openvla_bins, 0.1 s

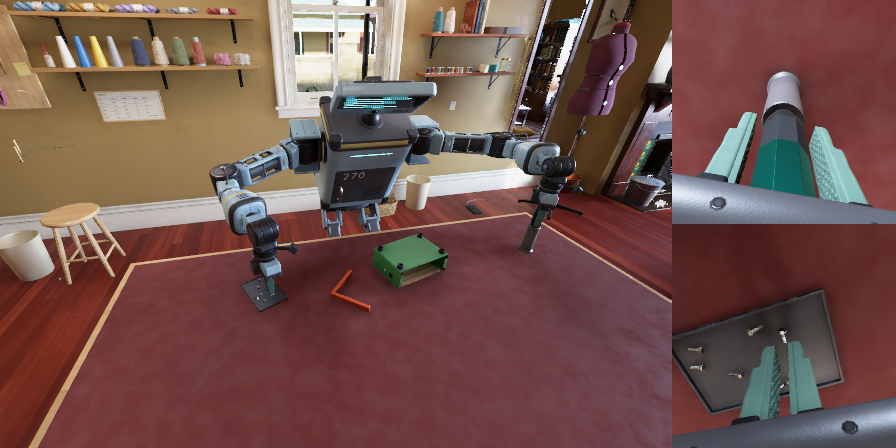R -208 200 946, -2 87 50, 53 43 -73, 9. L 741 -13 1115, 0 86 52, -40 47 -78, 46. Base. Camera 688, 0 -86 -51

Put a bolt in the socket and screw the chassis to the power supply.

128 128 128 128 128 128 22 128 128 128 128 128 128 35 128 128 128
